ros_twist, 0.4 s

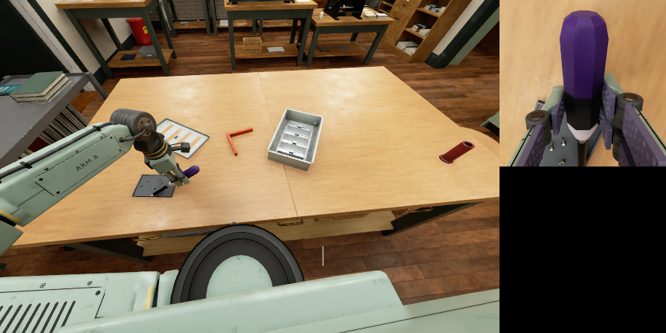R 579 189 826, 3 -11 -99, -97 -23 -1, 30. Base. Head -8 54. Camera 228 -10 1328, 58 -8 -81, -14 -99 0

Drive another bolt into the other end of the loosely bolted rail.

twist: {linear: {x: 0.010, y: 0.070, z: -0.002}, angular: {x: -0.01, y: 0.01, z: -0.01}}
gripper: {position: 0.000}
cmd_vel: {linear: {x: 0.000, y: 0.000}, angular: {z: 0.000}}
head: {pan: 0.00, tilt: 0.00}
